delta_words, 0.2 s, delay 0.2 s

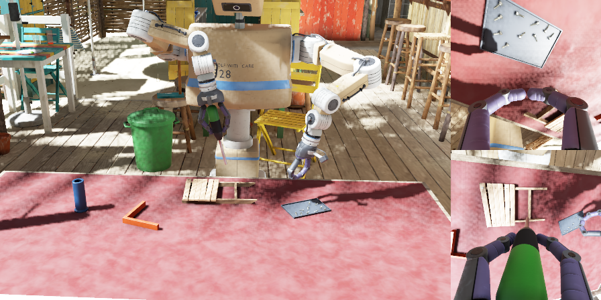R -26 563 1593, 20 98 -1, 98 -20 -6, 28, tips 0 -22 146, 0 22 147. L 252 737 1555, -27 96 2, -67 -18 -72, 1, tips 0 10 129, 0 -8 129. Base. Camera 828, 0 37 93, 100 0 0

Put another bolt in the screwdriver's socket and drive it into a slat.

R up 1 tipaway 0 close 15t500526489i500459476 L right 36 down 25 near 8 tipnear 8 cw 44 tipright 10 open 4t500501502i500497502 B500500500
